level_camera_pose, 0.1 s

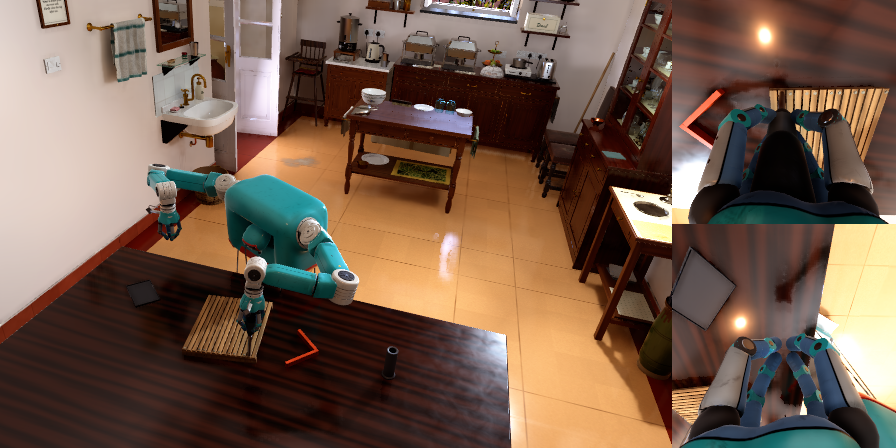R -596 1140 1819, 1 100 -1, 85 0 52, 13, tips 0 -13 123, 13 0 123, 0 13 123, -13 0 123. L -192 1154 1316, -7 99 -11, -76 -12 -64, 24, tips 0 19 123, 20 0 122, 0 -18 122, -15 0 122. Base. Camera 2069, 4 49 87, 100 -8 0
R351785705501600499585500552013t500500500i500500500m500500500r500500500 L452789579493599489424488436024t500500500i500500500m500500500r500500500 B500500500

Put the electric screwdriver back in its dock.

R351785705501600499585500552012t500501500i499500500 L452790578494599488424488436008t500477486i469500479m500532477r530500478
